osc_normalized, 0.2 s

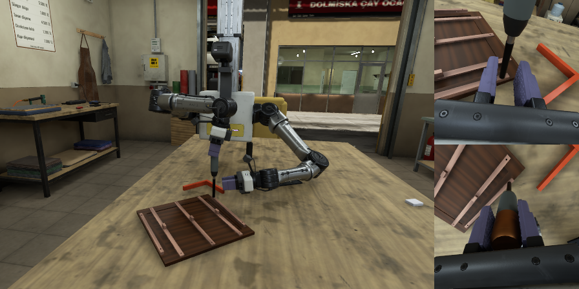R 547 15 970, 0 -21 -98, -100 -5 1, 30. L 539 61 840, 17 -98 -14, -99 -17 0, 24. Base. Camera 1449 161 1235, -96 -14 -25, -15 99 2

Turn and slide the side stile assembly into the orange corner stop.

[0.001, 0.003, 0.000, -0.002, 0.000, 0.524, 1.00, 0.000, 0.000, 0.000, 0.000, 0.000, 0.000, 0.49, 0.000, 0.000, 0.000]
